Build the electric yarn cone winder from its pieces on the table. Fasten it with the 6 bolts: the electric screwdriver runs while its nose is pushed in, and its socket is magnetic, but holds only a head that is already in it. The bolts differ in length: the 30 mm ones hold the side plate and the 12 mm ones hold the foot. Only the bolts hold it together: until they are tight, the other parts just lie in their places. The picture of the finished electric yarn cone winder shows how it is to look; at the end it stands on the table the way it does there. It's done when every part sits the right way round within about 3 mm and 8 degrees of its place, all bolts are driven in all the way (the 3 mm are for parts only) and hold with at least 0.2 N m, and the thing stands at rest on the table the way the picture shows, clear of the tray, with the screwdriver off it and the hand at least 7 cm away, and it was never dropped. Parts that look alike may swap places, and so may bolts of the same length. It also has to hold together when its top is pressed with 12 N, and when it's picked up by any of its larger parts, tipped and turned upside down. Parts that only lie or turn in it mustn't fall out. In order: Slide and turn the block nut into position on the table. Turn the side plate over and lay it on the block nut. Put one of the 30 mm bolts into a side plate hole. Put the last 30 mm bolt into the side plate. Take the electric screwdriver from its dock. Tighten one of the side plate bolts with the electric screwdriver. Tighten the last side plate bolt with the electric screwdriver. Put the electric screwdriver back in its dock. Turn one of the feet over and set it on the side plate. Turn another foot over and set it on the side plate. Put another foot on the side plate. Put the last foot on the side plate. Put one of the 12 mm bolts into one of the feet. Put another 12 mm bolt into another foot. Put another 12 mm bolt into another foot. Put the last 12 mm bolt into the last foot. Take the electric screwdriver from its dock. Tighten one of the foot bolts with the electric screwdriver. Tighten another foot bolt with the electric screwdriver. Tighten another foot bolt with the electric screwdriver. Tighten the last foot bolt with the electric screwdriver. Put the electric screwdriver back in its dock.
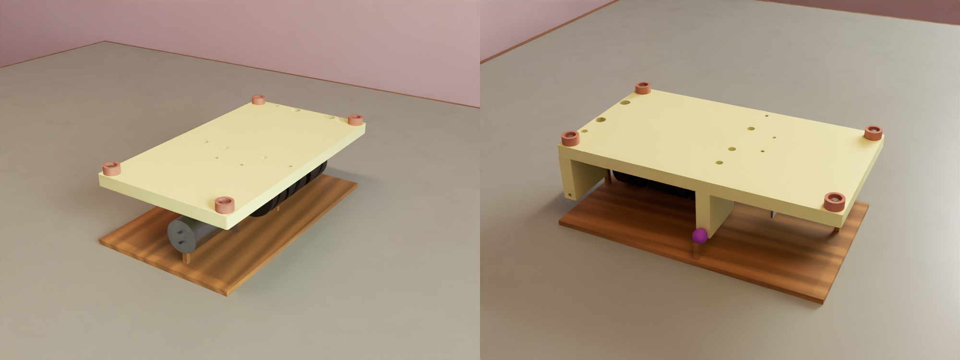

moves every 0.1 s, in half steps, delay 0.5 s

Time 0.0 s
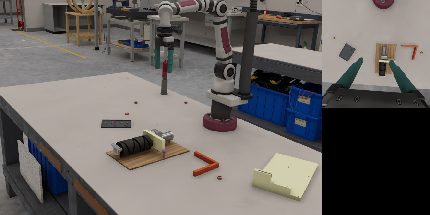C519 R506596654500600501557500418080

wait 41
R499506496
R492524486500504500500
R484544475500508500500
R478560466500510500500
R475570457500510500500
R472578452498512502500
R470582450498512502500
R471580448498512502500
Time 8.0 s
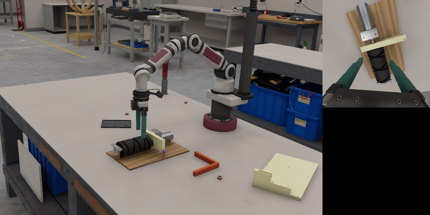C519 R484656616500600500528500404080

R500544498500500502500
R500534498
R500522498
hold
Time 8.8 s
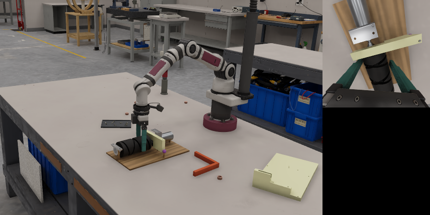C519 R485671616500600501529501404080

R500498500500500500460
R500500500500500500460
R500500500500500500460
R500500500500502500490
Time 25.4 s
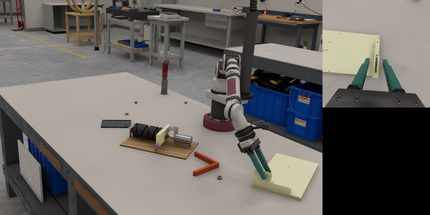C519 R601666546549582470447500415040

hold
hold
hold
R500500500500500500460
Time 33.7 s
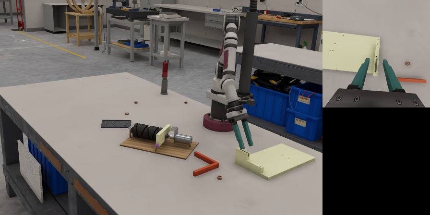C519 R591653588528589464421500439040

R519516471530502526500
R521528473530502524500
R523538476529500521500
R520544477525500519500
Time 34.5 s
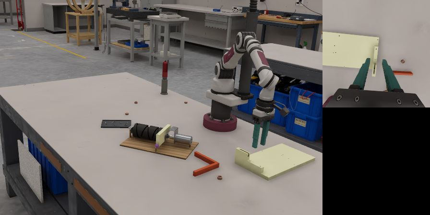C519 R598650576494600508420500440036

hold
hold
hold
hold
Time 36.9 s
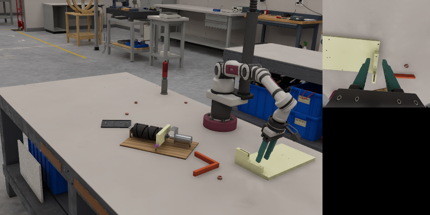C519 R601663574485597521420500440036

hold
hold
R500500500
hold
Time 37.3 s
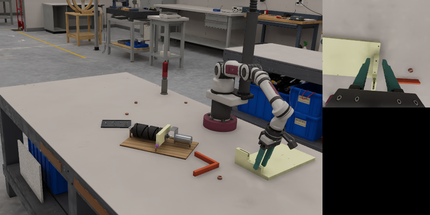C519 R599671575485597521420500440036

R500500500500500500464
hold
hold
hold
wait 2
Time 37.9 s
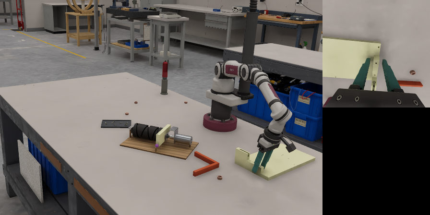C519 R599672576485597521420500440036

hold
hold
hold
hold
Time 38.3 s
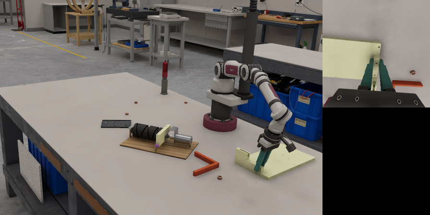C519 R599672576485597521420500440015

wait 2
R498496500496500497500
R498488502489500494500
R498482502484500489500
R497476504480498486500
R495466505478498484500
R492464509478498484500
R492466511480498484500
R492470513480498484500
R494470513481498482500
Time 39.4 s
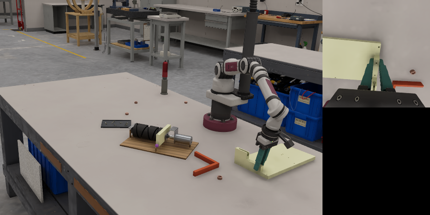C519 R599670576491599513419500441015

R491472515483498483500
R491474515483496483500
R489474516483496483500
R489476518483496483500
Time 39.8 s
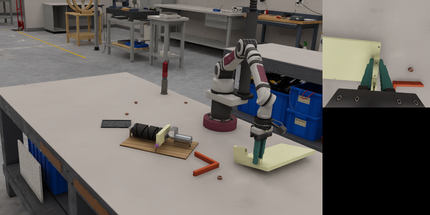C519 R598664578502600495419499441015

R489476518483496483500
R488478520483496483500
R486478520481496482500
R486480520481496482500
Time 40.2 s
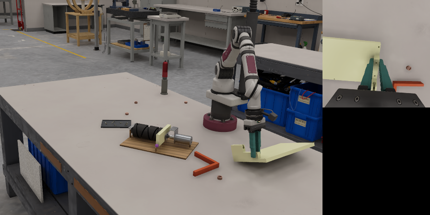C519 R596659580514597478419499441015

R486482522481496482500
R486484522481496480500
R486486522481496480500
R486488524481496482500
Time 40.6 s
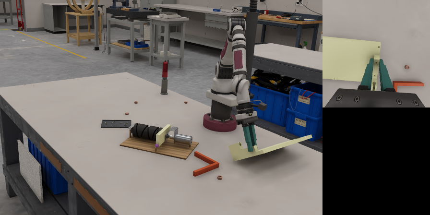C519 R593655583525590464419498441015

R486490524481496482500
R486492524481496482500
R488492524481496482500
R488494524482496485500
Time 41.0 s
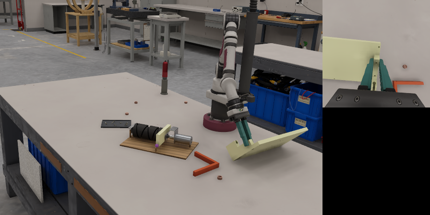C519 R590651587535579450419499441015

R488496522484496485500
R491500519486496487500
R493500517486496489500
R495500515488496490500
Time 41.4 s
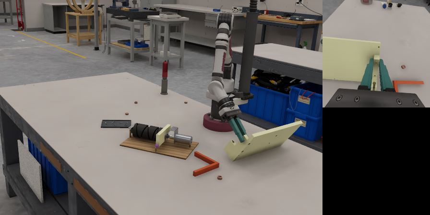C519 R586649592545563436419499442015

R493500515489496492500
R493502515489498492500
R493502517489498492500
R493502517489496492500
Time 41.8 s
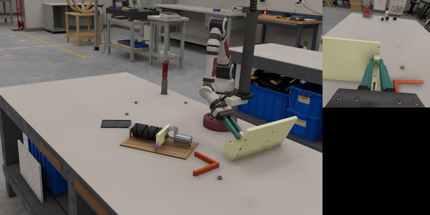C519 R584648595550551430419500441015

R493500515489496492500
R494502513489496492500
R494502513489498492500
R494502511491498494500
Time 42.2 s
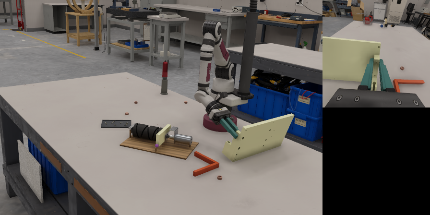C519 R582648598553541426419500441015

R496504509493498495500
hold
hold
hold
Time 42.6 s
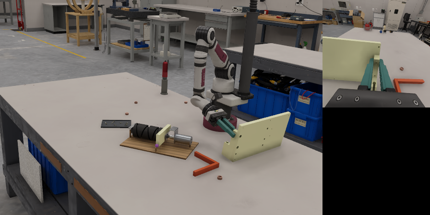C519 R580648601556531423419500441015

hold
hold
R502506500502498500521
hold
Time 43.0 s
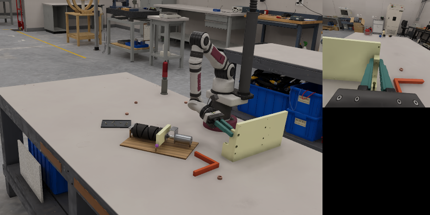C519 R579648602557525421419500441015

hold
hold
hold
hold
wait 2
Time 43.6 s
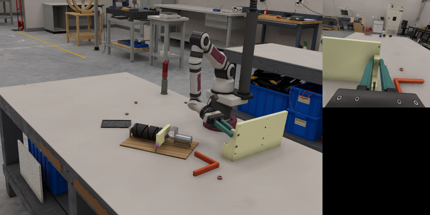C519 R579649602557525422419500441032

hold
hold
hold
hold
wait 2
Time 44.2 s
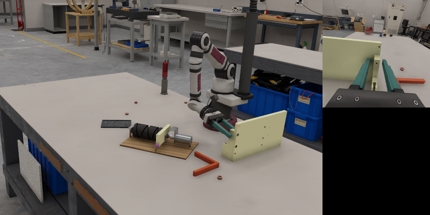C519 R579649602557526422420500441036

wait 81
R497498504
R489492514500498502500
R481484525500498502504
R482470531501494504500
R488454530501490508500
R500436522501482514500
R512424514503476519500
R521418508504472521500
R525418507504470523500
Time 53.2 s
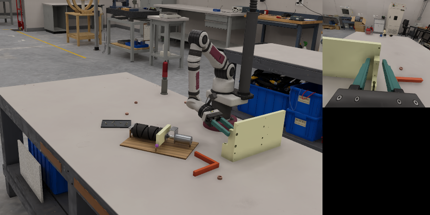C519 R577646606558526423420499440040

R526424505502468523500
R524432504502468525500
R522440504502468523500
R521446506504468523500
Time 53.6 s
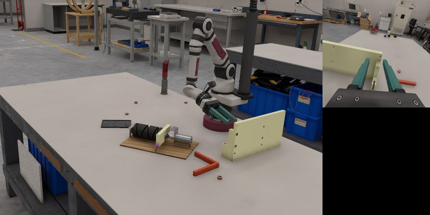C519 R578633610564535431429492430040

R523454506504468523500
R525462507502470525500
R525470507502470523500
R523478506504468523500
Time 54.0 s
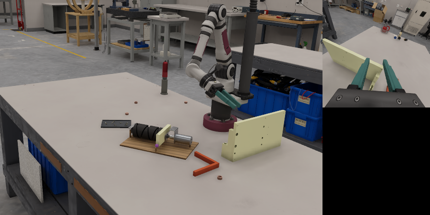C519 R582618612570549447448483416040

R521486506504468523500
R521492506504470523500
R521498506502470523500
R519506506502470523500
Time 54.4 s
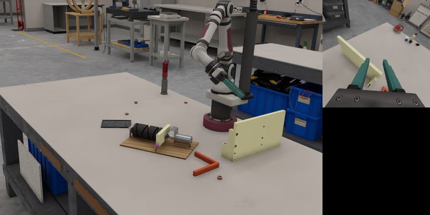C519 R587609613569563464471479407040

R519514506504470523500
R519522506504470525500
R519528506504470525500
R517536505504470525500
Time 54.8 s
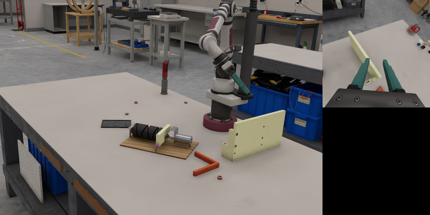C519 R591607614563575482497479402040

R518544503504468523500
R516552503504470523500
R514556502502472523500
R514558502502474523500
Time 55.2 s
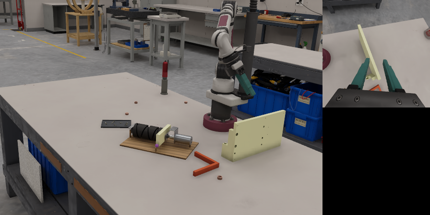C519 R595610615551586496521483404040

R512554502503476519500
R510546502501482514500
R506528501501490508500
hold
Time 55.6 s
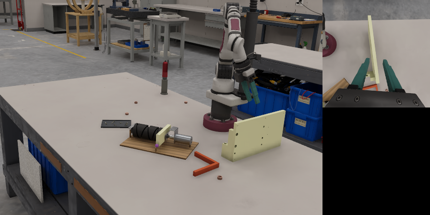C519 R599620616535593509544492411040

R500500500
hold
hold
hold
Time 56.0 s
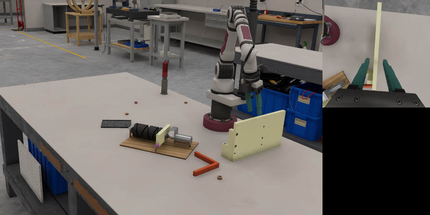C519 R601631617521597515558500419040

hold
hold
hold
hold
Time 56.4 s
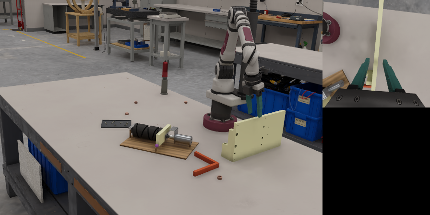C519 R601631617521597515558500419040

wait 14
R500502500
R504514503
R507526505
R509536508
R511542508
R511546508500500498500
R508544510
R507534507
R505526505
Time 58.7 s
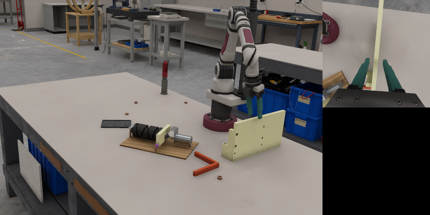C519 R602635617521597515559500419040

R504514503
hold
hold
hold
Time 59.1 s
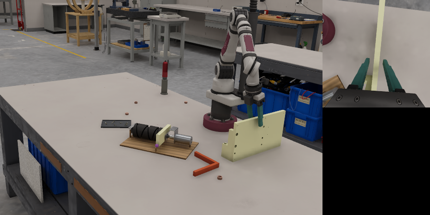C519 R604644619521596516559500419040

R500500500500500500460
hold
hold
hold
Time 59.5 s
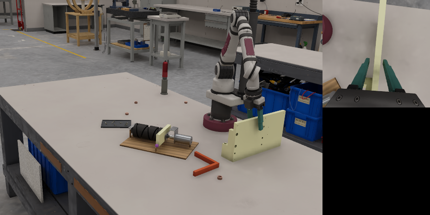C519 R605646620521596516559500419040

hold
hold
hold
hold
hold
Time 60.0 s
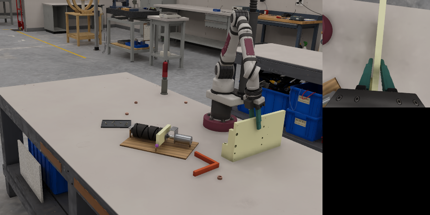C519 R605646620521596515559500419014

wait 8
R498494500
R496484499500500500500
R492476501498502500500
R488472500495504495500
R478464500493506493500
R467460500491508492500
R459462503487512492500
R451464503483514491500
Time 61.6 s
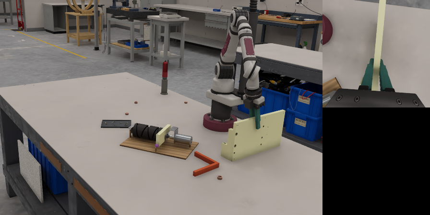C519 R604645620521597515558500419014

R442464504482516489500
R437466503478518488500
R432468504475518490500
R430468504475518491500
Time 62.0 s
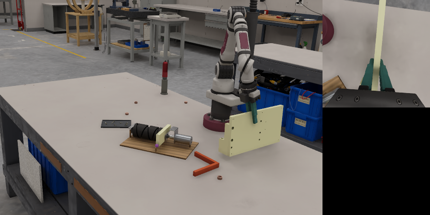C519 R599639620526596508554492416014

R433468500475518490500
R433470498475520490500
R433474498475520491500
R433478498473520493500
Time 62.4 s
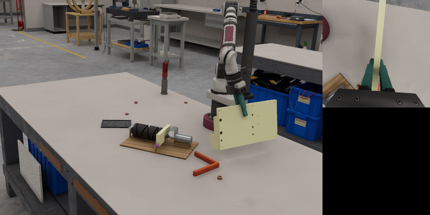C519 R587632621535593488542474413014

R431482498473518493500
R429486501473518493500
R426492503472518495500
R426496503472520495500
